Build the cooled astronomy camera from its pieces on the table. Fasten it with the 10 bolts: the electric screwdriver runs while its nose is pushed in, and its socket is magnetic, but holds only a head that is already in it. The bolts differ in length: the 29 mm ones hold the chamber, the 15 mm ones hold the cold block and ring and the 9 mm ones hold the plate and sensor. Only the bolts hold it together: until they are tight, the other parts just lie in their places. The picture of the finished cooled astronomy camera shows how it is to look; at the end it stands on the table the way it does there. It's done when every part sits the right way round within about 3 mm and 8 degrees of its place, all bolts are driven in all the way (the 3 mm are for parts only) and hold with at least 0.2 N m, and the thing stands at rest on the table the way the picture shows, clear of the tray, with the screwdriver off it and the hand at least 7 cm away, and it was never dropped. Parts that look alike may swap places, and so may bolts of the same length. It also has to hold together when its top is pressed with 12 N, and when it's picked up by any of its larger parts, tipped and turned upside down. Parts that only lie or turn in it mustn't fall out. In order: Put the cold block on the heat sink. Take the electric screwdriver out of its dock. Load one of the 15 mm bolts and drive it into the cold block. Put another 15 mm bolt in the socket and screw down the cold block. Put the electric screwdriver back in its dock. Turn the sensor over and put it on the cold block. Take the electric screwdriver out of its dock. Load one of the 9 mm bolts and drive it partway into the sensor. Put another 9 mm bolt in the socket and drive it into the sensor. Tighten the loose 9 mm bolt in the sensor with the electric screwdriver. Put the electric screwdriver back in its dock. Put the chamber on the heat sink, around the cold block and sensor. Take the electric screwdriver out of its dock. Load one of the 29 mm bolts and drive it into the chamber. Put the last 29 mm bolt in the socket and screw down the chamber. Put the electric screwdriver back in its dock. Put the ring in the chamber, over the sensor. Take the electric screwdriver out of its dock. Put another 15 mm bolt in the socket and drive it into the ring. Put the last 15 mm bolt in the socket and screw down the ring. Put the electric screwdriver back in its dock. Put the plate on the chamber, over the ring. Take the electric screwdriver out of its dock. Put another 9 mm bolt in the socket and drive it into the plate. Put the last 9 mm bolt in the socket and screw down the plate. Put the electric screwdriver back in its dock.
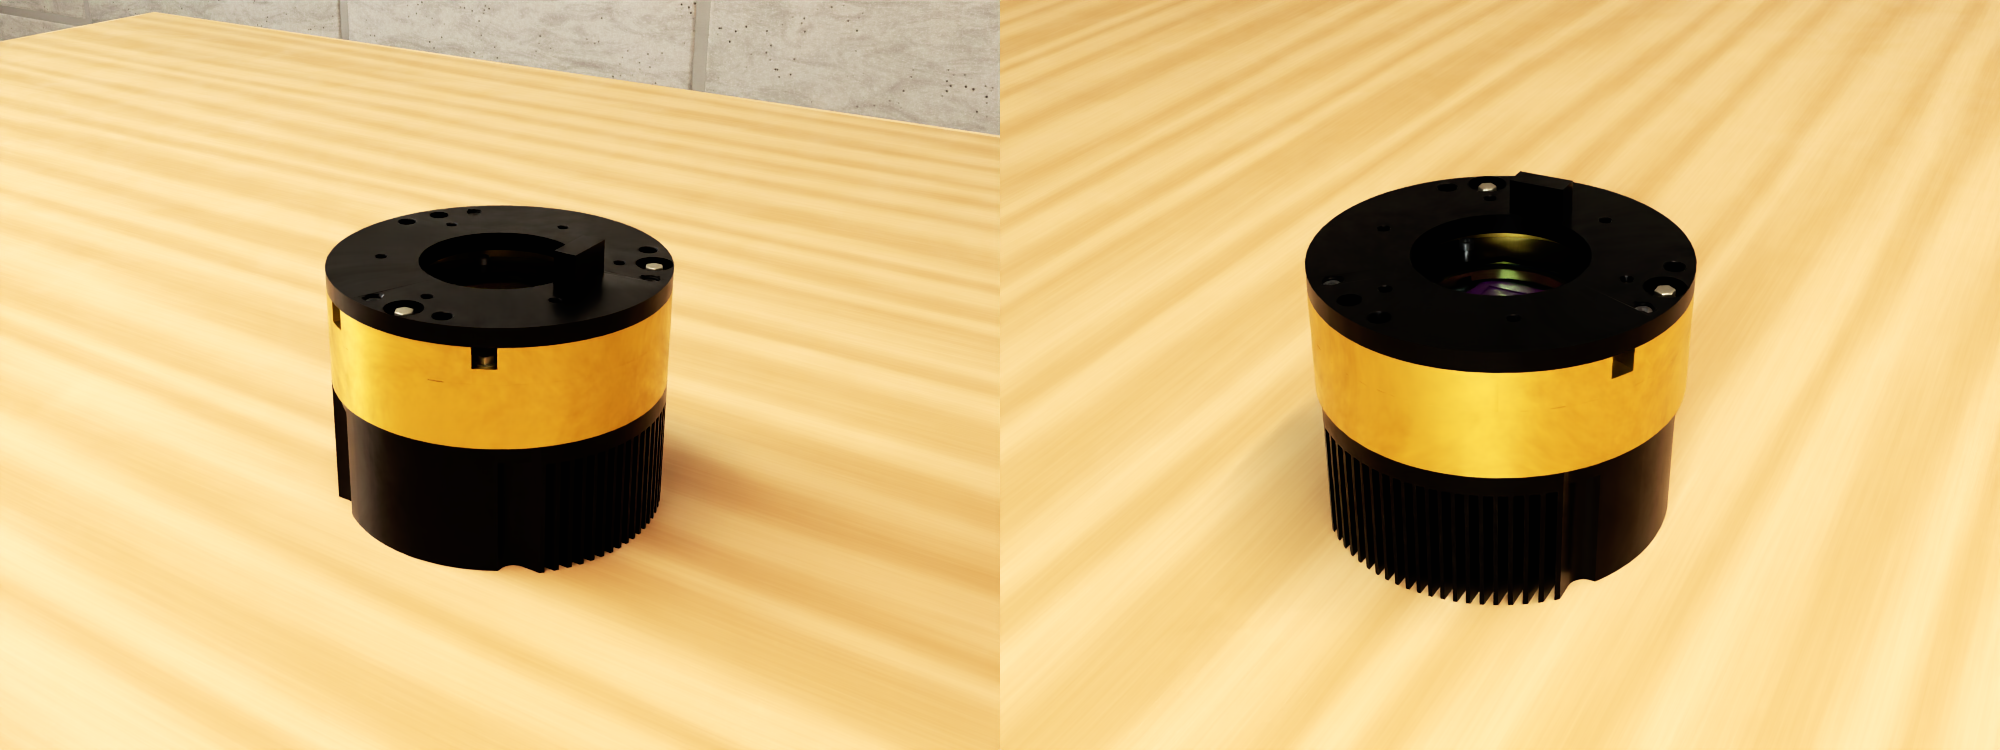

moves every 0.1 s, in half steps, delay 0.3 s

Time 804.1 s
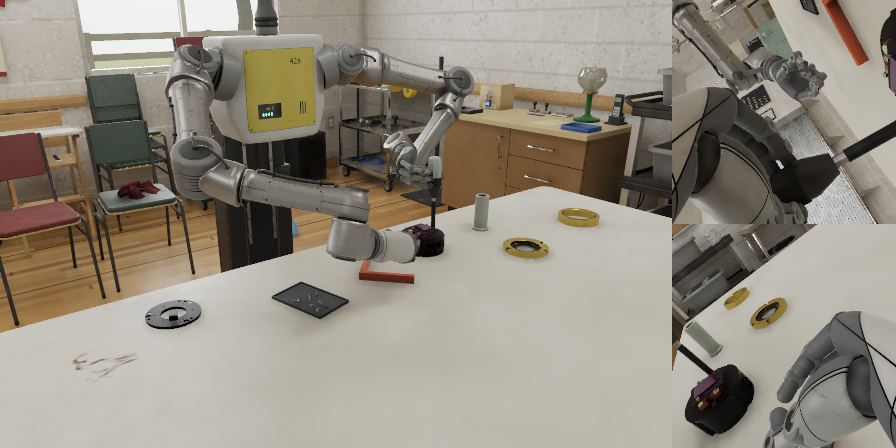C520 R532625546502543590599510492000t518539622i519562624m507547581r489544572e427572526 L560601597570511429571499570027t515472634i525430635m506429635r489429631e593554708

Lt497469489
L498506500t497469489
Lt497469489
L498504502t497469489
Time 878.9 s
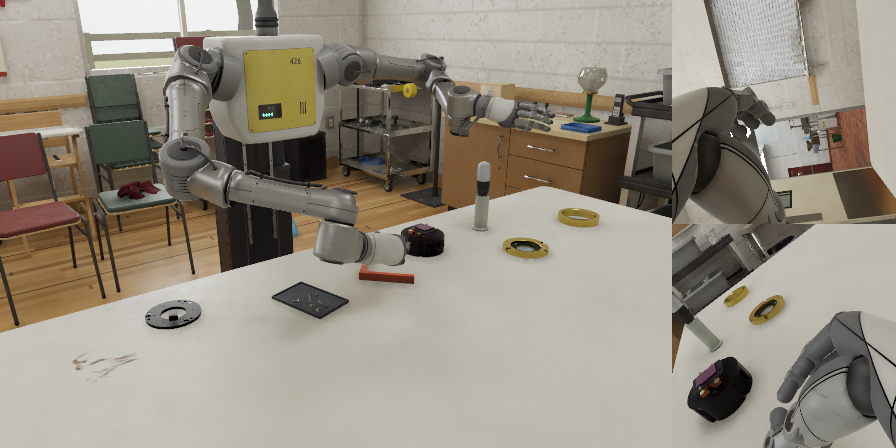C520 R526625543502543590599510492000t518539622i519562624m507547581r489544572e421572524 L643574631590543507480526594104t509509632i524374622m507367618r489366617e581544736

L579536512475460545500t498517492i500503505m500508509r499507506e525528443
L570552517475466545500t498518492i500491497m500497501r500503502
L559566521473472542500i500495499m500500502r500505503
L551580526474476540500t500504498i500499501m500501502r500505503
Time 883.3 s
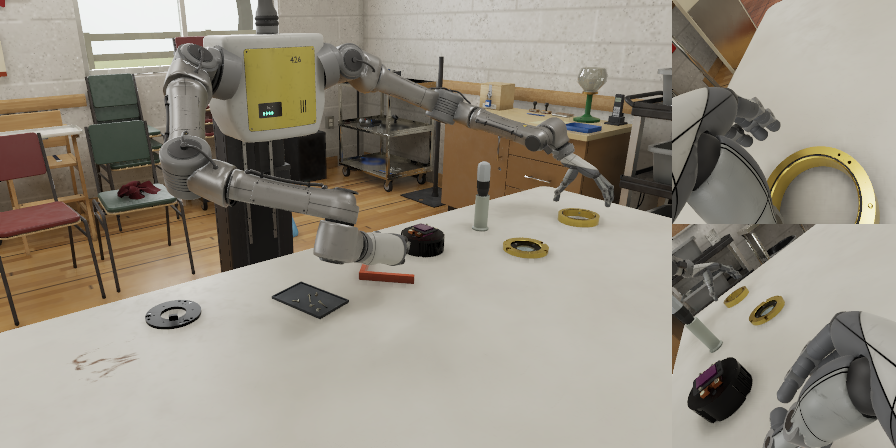C520 R526625543502543590599510492000t518539622i519562624m507547581r489544572e421572525 L682635647498599489410503544104t508520627i525378629m506377630r489377625e586571710

L489528494
L492522499
L496512501
hold
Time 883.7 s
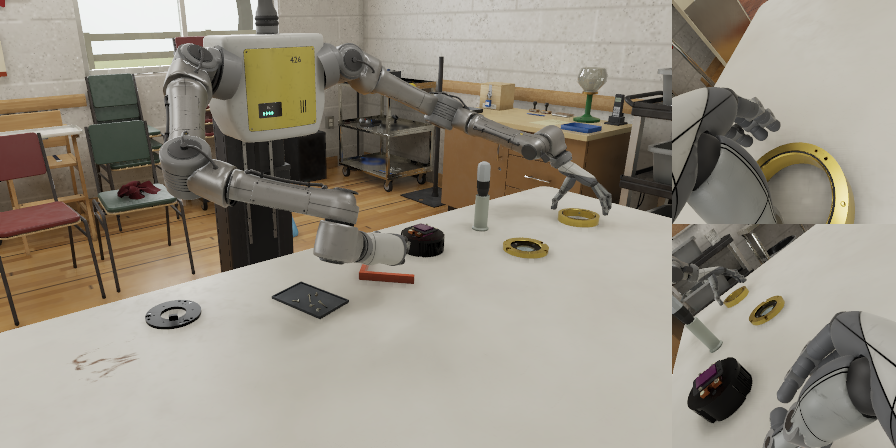C520 R526625543502543590599510492000t518539622i519562624m507547581r489544572e421572525 L679641643498599489410503544104t508520627i525378629m506377630r489377625e585575708

hold
Lt500499500i500502501m500502501r500502501
Lt501495502i500505503m500506503r500505503
Lt501492505i500508505m500509505r500509505
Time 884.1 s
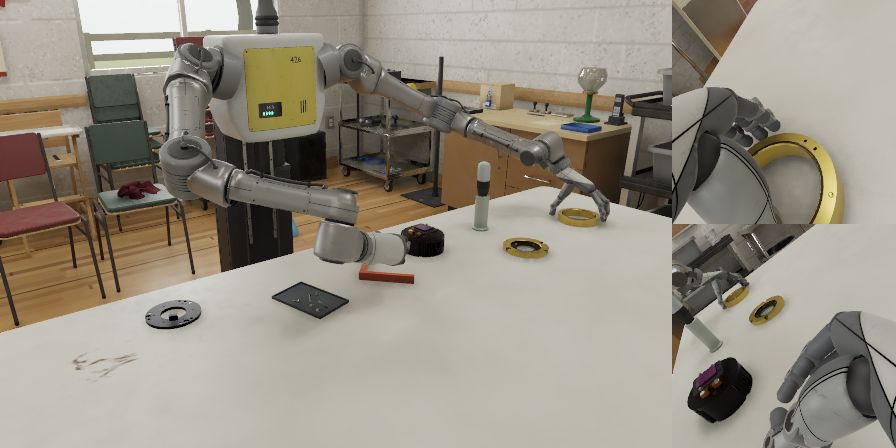C520 R526625543502543590599510492000t518539622i519562624m507547581r489544572e421572525 L679645643498599489410503544104t508520627i525378629m506377630r489377626e584577707

Lt501490506i500510506m500510505r500510505
Lt501490504i500512504m500503501r500511503
Lt501494502i500510502m500499499r500499500
Lt500489503i500505502m500504501r500501500
Lt500481504i499506502m500507502r500505501
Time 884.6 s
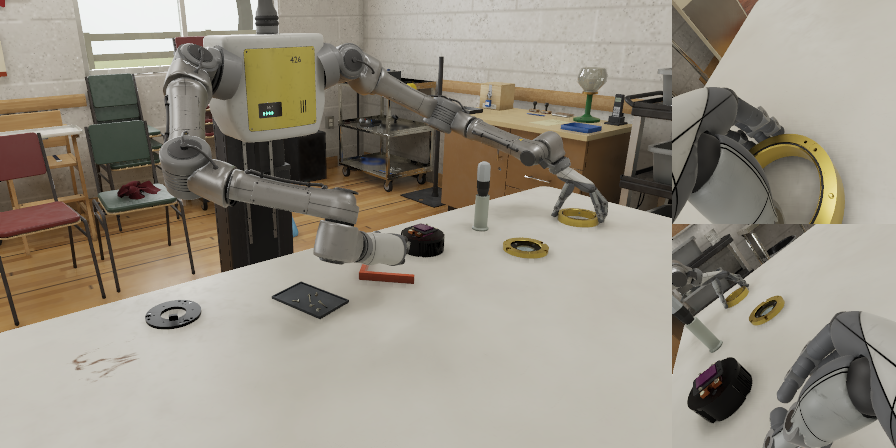C520 R526625543502543590599510492000t518539622i519562624m507547581r489544572e421572525 L679644643498599489410504544104t508513632i525387635m506384634r488386631e584577707

Lt500471504i499512503m500510502r500503501
Lt500472504
Lt500473503m500510501
Lt500474503i498513503r501504501
Lt499474503
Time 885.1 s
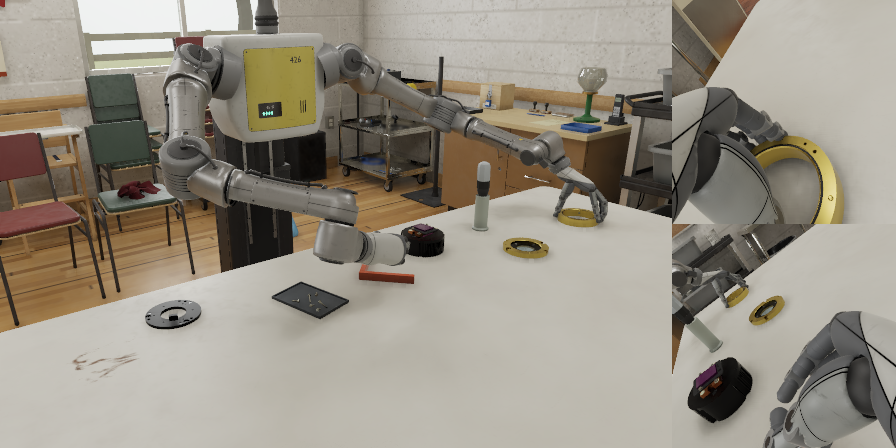C520 R526625543502543590599510492000t518539622i519562624m507547581r489544572e421572525 L678644643498599489410503544104t509508634i526391636m507385634r488386631e584577707

Lt499474503
Lt499474503
Lt499474503
Lt499474503r500504501
Lt499474503
Lt499474503
Lt499474503
Lt499474503
Lt499474503
Lt499474503
Lt499474503
Lt499474503
Lt499474503
Lt499474503
Lt499474503
Lt499474503
Lt499474503
Lt499474503
Lt499474503r501505501
Lt499474503
Lt499474503
Lt499474503
Lt499474503
Lt499474503
Lt499474503
Lt499474503
Lt499474503
Lt499474503
L497498504t499474503
R496500499 L497494504t499474503
L498484502t499475503
R494498499 L498472502t500472504i498513503m500510502r500505501
R494496499 L495458495t500472503
R494498499502502498500 L490450488502502500500t500472503
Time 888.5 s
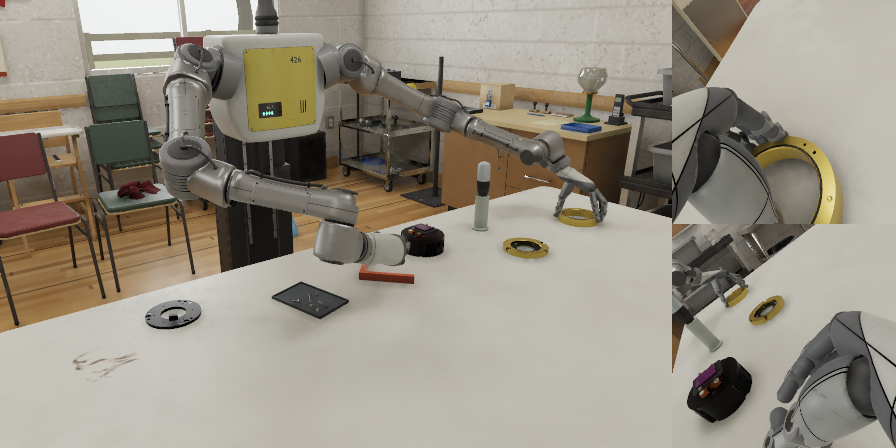C520 R526625543502543590599511492000t518539622i519562624m507547581r489544572e421572525 L678644643498599489410503544102t509507634i526392636m506386635r489387631e584576708

R494498499 L480454473500504500500t500472503m500510501e512482504
R496498499500500500500 L472464457500506500500t500472503
L460476443500508500500t500473503r501506501
L452482434500510500500t500473503
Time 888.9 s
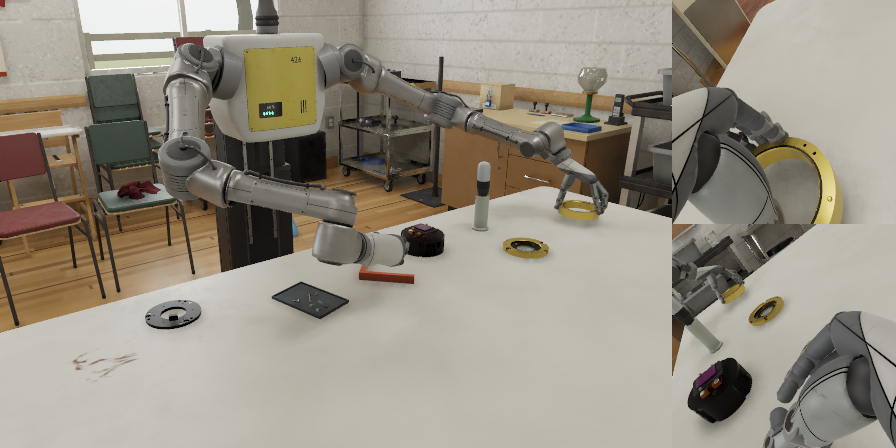C520 R525625542503542591599510492000t518539622i519562624m507547581r489544572e420572525 L677635640498599489411503545101t509507634i526392636m506386635r488387631e585572710

L439488434500510500500t499473503
L433488437500510500500t499473503
L428486440500510500500t499473503
L428486444500510502500t499472503
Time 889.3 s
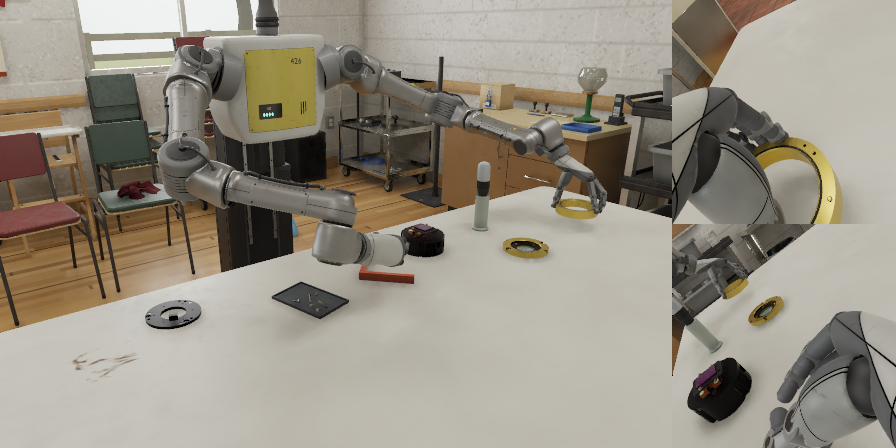C520 R525625542503542591599510492000t518539622i519562624m507547581r489544572e420572524 L667632627498599490414503551101t509507634i526393636m506386635r488387631e585574709

L425486446500510502500t499472503
L425488450500510500500t499472503
L420488455500510500500t499473503
L415488461500510502500t499473503
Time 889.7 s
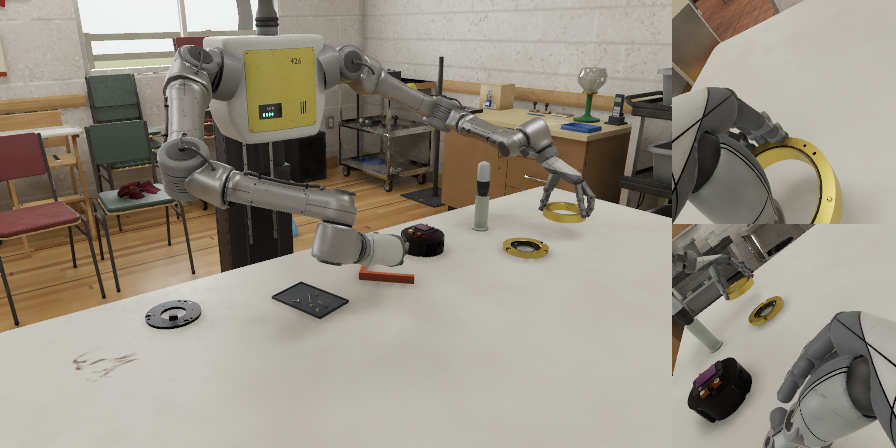C520 R525625542503542591599510492000t518539622i519562624m507547581r489544572e420572524 L654630616497599490417503556101t509507634i526393636m506386635r488387631e584576709

L415488463500510502500t498473503
L413490462500510500500t498473503m501510501e495514491
L412490466500510500500t498472503
L411488472500508502500t498472503
